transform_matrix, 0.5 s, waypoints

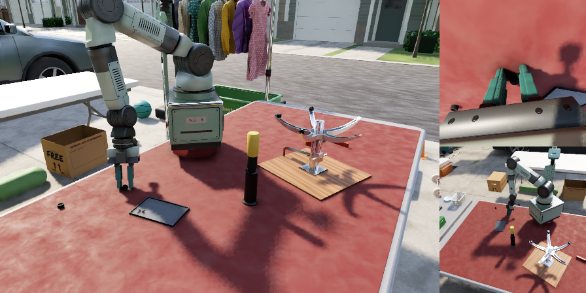R -264 -287 16, -3 -29 -96, 100 -10 0, 25. Camera -134 -1239 548, 18 90 -40, 98 -19 1
matrix: 0.092 0.995 -0.031 -0.264 0.952 -0.098 -0.289 -0.287 -0.291 -0.003 -0.957 0.016; gripper: 0.025

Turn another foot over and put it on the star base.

matrix: 0.093 0.995 0.027 -0.266 0.951 -0.097 0.295 -0.292 0.296 -0.002 -0.955 0.023
